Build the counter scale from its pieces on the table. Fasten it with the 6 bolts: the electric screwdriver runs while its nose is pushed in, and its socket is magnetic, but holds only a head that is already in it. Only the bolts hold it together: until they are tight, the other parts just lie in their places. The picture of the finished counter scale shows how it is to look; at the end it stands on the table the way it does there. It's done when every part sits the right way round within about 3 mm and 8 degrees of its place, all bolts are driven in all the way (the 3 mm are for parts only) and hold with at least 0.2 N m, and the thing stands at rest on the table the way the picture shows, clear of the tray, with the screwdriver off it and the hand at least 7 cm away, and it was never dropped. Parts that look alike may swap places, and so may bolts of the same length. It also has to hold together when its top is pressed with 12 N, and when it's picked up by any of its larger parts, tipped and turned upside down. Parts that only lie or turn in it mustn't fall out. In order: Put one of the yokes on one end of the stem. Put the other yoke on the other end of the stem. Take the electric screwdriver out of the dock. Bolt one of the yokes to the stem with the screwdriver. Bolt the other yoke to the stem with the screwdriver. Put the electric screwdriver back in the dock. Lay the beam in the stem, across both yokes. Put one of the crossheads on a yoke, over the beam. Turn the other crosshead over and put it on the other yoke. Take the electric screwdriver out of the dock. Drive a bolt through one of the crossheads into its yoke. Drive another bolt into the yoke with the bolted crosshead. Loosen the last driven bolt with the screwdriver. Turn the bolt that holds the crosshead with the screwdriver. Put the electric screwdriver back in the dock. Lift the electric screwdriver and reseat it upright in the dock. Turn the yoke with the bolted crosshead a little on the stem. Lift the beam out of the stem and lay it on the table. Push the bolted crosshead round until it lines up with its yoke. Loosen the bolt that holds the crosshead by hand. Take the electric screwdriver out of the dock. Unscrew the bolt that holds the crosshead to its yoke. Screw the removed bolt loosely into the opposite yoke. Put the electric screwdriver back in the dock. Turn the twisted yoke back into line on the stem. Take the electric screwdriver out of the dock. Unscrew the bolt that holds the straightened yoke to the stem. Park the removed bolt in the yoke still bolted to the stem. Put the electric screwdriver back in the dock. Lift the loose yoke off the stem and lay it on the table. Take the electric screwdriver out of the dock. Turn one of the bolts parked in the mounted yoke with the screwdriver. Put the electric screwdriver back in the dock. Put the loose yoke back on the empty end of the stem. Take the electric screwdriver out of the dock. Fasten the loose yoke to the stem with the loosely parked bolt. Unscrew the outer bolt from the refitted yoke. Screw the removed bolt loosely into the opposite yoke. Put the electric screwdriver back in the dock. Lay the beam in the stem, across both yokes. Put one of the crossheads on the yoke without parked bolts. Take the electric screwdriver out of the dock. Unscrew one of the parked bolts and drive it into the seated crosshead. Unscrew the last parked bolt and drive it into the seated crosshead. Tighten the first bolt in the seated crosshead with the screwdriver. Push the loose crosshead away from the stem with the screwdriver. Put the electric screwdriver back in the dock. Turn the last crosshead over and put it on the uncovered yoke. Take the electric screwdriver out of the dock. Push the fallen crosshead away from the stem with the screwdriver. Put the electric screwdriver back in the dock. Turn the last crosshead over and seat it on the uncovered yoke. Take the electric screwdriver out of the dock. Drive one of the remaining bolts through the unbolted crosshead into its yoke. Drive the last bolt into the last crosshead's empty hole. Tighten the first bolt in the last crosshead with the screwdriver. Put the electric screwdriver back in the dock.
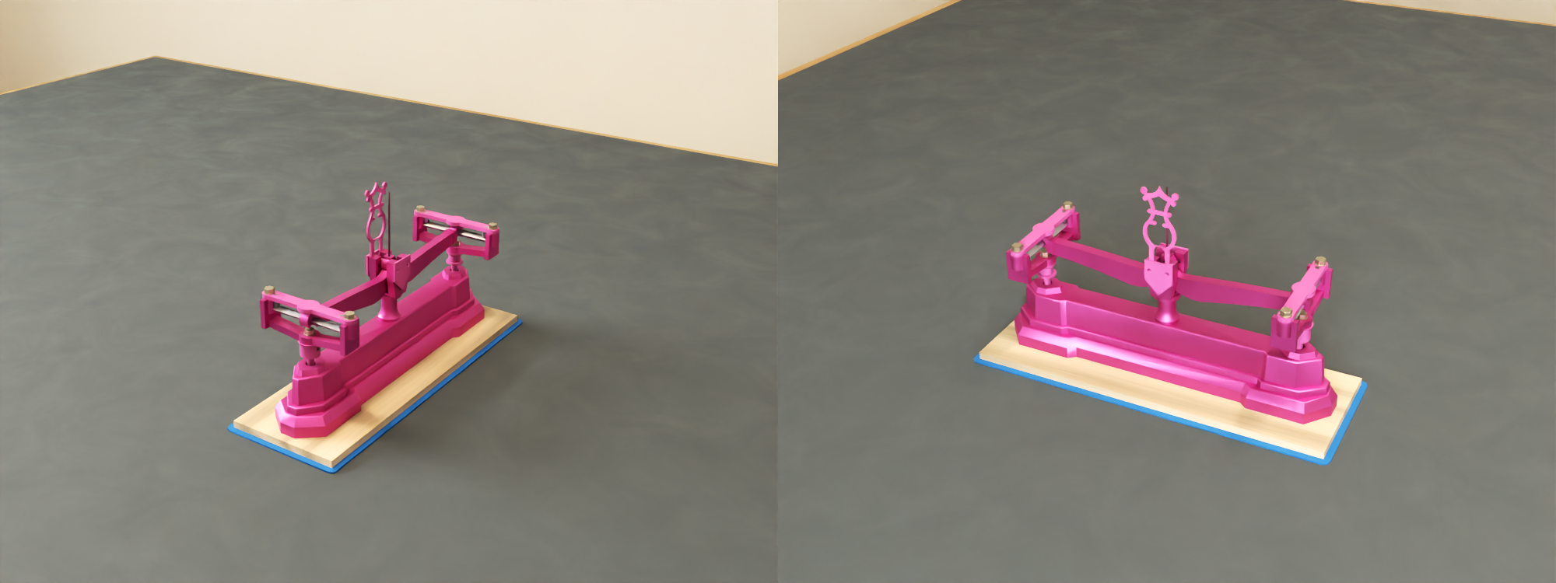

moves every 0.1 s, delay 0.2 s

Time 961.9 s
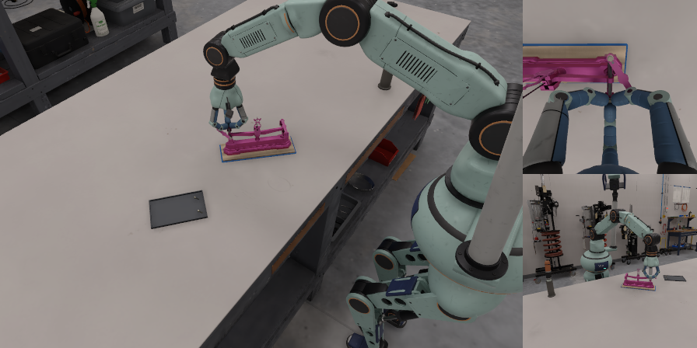C546 R472694479500600499406500534006t500489632i510505632m491506633e543593445

hold
hold
hold
hold
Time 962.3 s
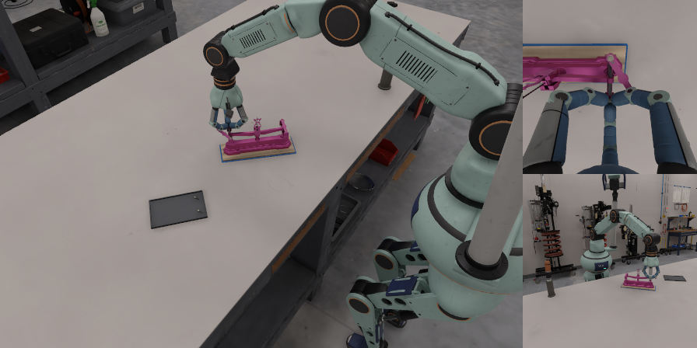C546 R472694479500600499406500534006t500489632i510505632m491506633e543593445

Rt500499501
Rt500504500i496498500m504497500
R500501500t500505500
Rt500505500i496498500m504497500
